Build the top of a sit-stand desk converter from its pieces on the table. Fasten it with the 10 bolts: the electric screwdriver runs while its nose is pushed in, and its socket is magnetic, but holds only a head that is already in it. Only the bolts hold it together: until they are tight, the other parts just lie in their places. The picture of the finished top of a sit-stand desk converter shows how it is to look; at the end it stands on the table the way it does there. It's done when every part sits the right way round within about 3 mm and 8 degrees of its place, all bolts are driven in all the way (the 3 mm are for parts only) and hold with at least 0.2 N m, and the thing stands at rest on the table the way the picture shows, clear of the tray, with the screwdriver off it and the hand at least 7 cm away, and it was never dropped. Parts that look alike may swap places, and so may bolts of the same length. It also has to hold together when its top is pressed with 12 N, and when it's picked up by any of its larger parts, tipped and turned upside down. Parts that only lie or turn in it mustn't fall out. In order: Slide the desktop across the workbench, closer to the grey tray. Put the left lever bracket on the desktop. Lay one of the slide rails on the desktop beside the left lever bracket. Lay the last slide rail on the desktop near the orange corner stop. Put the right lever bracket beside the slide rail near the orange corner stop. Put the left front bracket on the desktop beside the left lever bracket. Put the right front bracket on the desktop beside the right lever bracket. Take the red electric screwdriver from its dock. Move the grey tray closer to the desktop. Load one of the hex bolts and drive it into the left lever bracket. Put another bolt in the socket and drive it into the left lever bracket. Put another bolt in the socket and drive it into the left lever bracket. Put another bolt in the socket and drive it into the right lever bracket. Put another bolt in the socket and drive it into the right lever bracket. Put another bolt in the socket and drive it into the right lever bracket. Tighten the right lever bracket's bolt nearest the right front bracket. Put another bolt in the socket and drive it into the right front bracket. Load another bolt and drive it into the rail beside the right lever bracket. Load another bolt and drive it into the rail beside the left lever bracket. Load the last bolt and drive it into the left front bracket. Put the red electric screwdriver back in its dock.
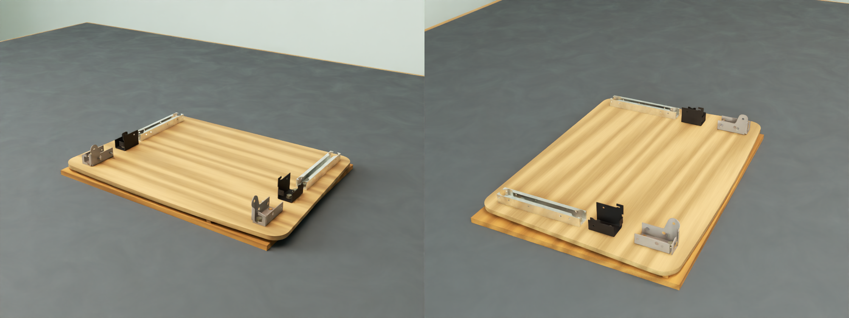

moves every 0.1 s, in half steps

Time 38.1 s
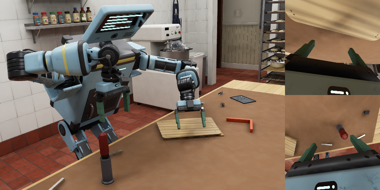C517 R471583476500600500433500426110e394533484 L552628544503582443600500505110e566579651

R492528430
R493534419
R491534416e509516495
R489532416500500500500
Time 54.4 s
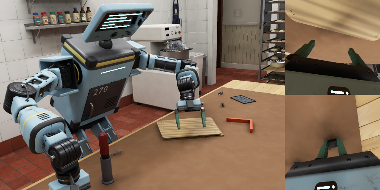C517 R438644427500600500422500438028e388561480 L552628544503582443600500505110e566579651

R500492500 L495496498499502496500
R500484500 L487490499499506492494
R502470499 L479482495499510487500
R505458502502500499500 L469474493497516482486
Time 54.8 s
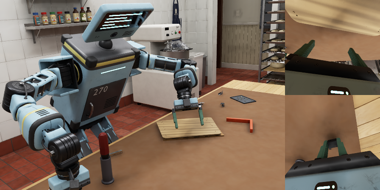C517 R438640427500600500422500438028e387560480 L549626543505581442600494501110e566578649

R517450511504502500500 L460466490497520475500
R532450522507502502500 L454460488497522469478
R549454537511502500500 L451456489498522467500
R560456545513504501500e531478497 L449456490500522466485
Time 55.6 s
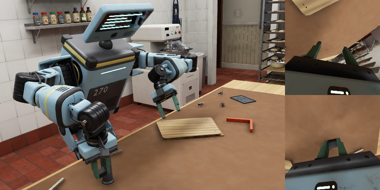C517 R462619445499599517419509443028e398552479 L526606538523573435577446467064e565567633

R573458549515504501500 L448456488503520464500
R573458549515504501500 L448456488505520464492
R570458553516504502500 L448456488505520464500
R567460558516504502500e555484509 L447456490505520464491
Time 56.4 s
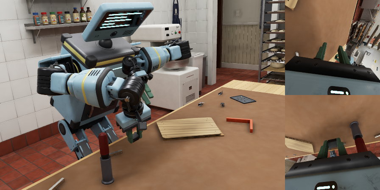C517 R488603474497592540415519451028e418548482 L503587533540561432525421444032e550545606

R530476589516504502500 L456462487507514469500
R533478592515504501500 L468472484507512474497
R531484593516504502500e515498505 L480490482507508480500
R533476590516504502500 L492494479503506486500e480492486
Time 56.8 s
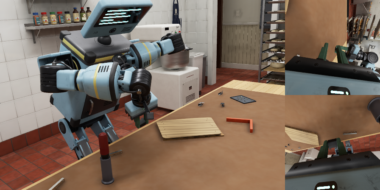C517 R495597494498587550414523456028e420546482 L496581529546556431505421439029e540535598

R534478590516504502500e524492508 L502508478502504493500
R530484589517504504500 L510516477e499520498
R530470578513502501500e523488510 L513508478
R520488567512502504500 L510516488e503516501
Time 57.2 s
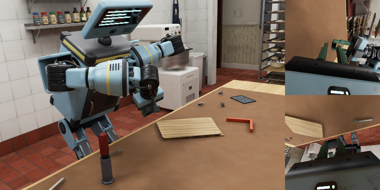C517 R502592513497580559412526460028e426546484 L499583524547556431503421438029e539537597

R520480546508502499500e514488508 L506504489
R506502528 L503512497e503512501
R505492509e503492503
Le503510501
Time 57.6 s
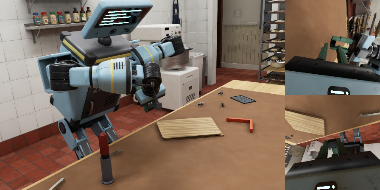C517 R503591518497579562412527461028e428545485 L499584523546556431503421439029e540538597

R502494499e501492502
R496510501501500504500 Le503510501
R502496499e501490502
R497510499
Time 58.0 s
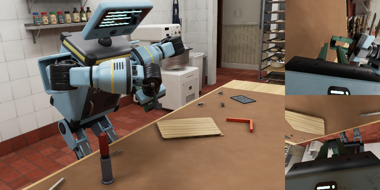C517 R503592518496578562411526462028e428545485 L499586524546556431503422438029e540538597

hold
hold
hold
hold
L500500500
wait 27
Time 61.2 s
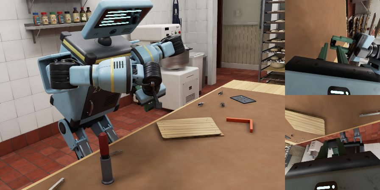C517 R503591518496578562411526462028e428544485 L499585524546556431503421438029e540537597

L501500497
L503502497
L504504494
L505506492
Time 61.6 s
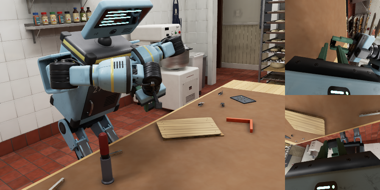C517 R503591518496578562411526462028e428544485 L500586523546556431503421438029e540538597

L508510488
L509512486503500501500
L511512485
L511514485
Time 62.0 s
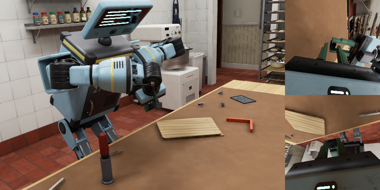C517 R503591518496578562411526462028e428544485 L502588519546557432504422437029e540539597

L509514486
L508510488
L507506491
L506506493
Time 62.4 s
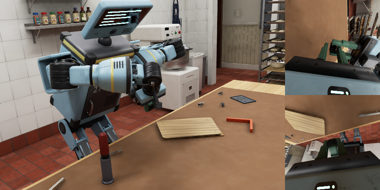C517 R503591518496578562411526462028e428544485 L504590517546557432504422437029e540541596

hold
hold
L500500500500498500471
hold
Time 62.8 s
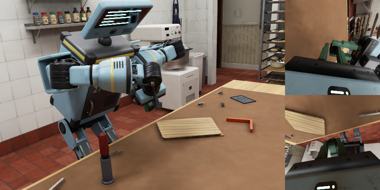C517 R503591518496578562411526462028e428544485 L504591517546557432504422437025e540542596

hold
hold
L500500500
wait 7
R500500500500500500514
R500500500500500500508
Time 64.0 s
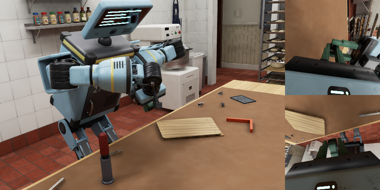C517 R503591518496578562411526462037e428544485 L504591516547557432504422437017e540542596

hold
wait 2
R501496497
R500490494
R501482487
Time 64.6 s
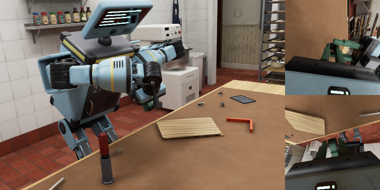C517 R503590517496578562411526461036e428544485 L504591516547557432504422437017e540542596

R502474478499500498503
R497468471497500499500 L501502502
R492468467496500500510 L501504504499500503500
R477478462487500501500 L504510516502494510500
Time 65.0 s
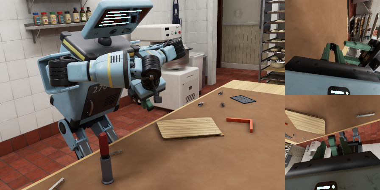C517 R503584511497580560412526461049e428541485 L504591517546557432505422438017e541542597

R463492454478500500518 L509518529503488518500
R446504450470500499500e443472490 L514530548505482530500
R434514446461500498522 L519540566507474540500
R429520444458500497500 L521548578508468544500
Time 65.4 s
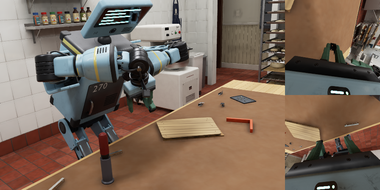C517 R492584500498591541412518456081e416536483 L507597527541569440530428437017e547547603

R426526443459500499521 L522552584511464545500
R432520445459500499500e429488499 L522550584513460544500e543542556
R437516447461500500511 L522552586515458544500
R449510457470500499500 L520548586516458541500
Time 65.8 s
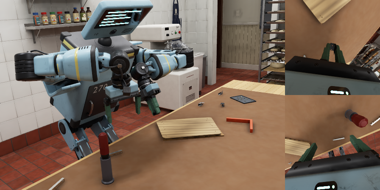C517 R476589488499599511412505453110e399534482 L512609546529586458569451447017e557558615

R463506469478500500500 L520548585519456538500
R478504483489500500500 L520552585520454535500
R493500492496500500500 L522550584521452533500
L522548584524454529500e517528566
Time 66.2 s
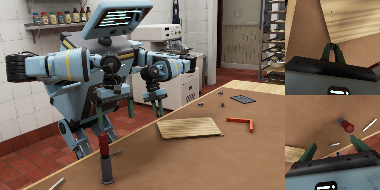C517 R471590483500600501412501453110e393535482 L516618562516596476592476468017e563568630

R500500500 L520546580523456526500
L517544566521460520500
L513544551518468514500
L508538531512482508500
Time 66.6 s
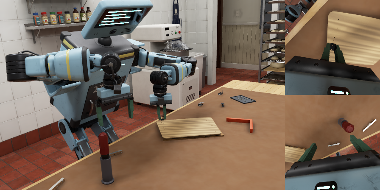C517 R471590483500600501412500453110e393535482 L520628578503600496600497497017e565574643

L504532516506492504500
L502522506503496501500
L499514503
hold
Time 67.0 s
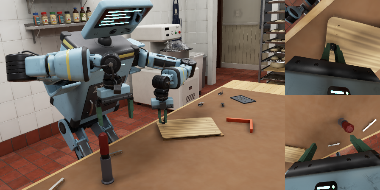C517 R471590483500600501412500453110e393535482 L521635582500600500600500504017e565577644

L499502498
hold
hold
hold
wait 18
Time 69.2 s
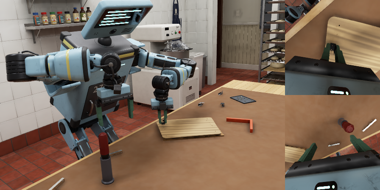C517 R471590483500600501412500453110e393535482 L520635582500600500600500504017e564577644

L502504499
L503508501
L504510500
L504510499499500503500
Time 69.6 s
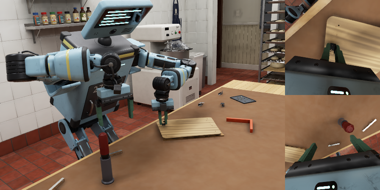C517 R471590483500600501412500453110e393535482 L521637581500600500600500504017e564577645

L504508499
L503508501
L500508500
L500508500
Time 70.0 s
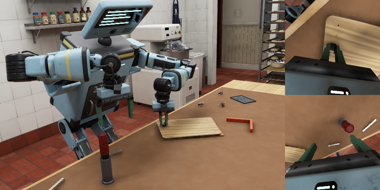C517 R471590483500600501412500453110e393535482 L522639581499600500600501504017e564578646

L500506500
L500504500
L500506500
L500506500
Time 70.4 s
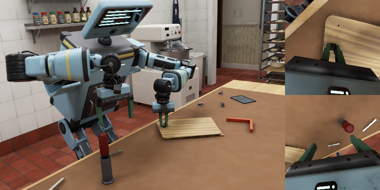C517 R471590483500600501412500453110e393535482 L522640581499600500600501504017e564579646

L501506502
L500500500
hold
hold
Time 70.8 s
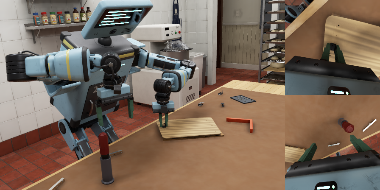C517 R471590483500600501412500453110e393535482 L522640581499600500600501504017e564579646

hold
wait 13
L500500500500500500515
L500500500500500500510
hold
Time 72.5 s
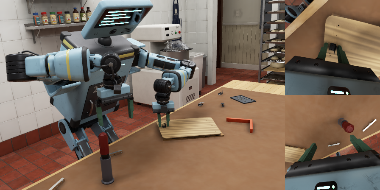C517 R471590483500600501412500453110e393535482 L522640581499600500600501504028e564579646

hold
hold
L500498500
L500494500
L500488500
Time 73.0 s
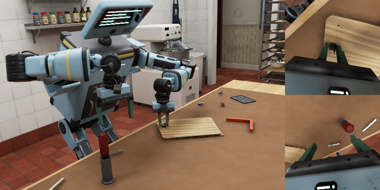C517 R471590483500600501412500453110e393535482 L522639581499600500600501504027e564579646

L500484500
L500482500
L500482500
L500486500
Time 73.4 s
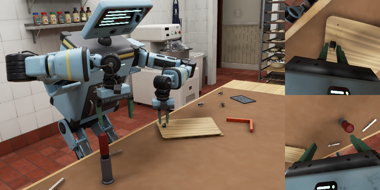C517 R471590483500600501412500453110e393535482 L522635581499600500600501504027e565577646

L500490500
hold
hold
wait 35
R490506497
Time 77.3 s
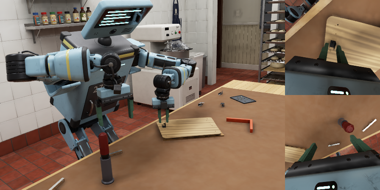C517 R471590483500600501412500453110e393535482 L522634581499600500600501504027e565577646

R481512495
R463524488
R447534484
R434540478
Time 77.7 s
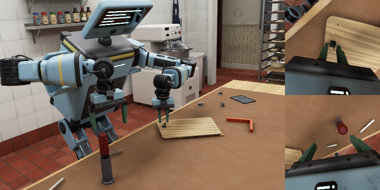C517 R463595481500600501412501453110e386539482 L522634581499600500600501504027e565577646

R426544475
R422548476
R422548476
R422548474
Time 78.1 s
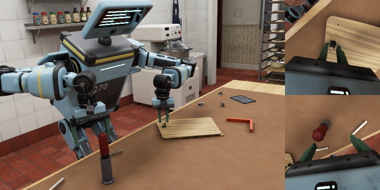C517 R448604476500600501412501453110e369547486 L522634581499600500600501504027e565577646

R423550474
R424548476
R420546477
R420546477
